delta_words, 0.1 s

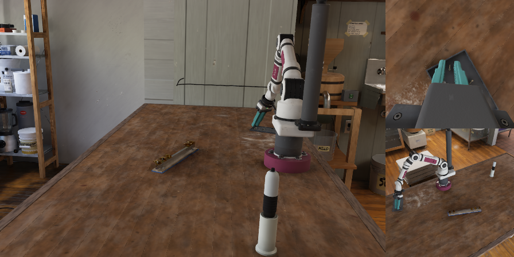R 343 442 1822, -25 87 43, 86 0 51, 16. Camera 470, 1 25 97, 100 -2 0

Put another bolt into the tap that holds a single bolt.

R down 2 close 7
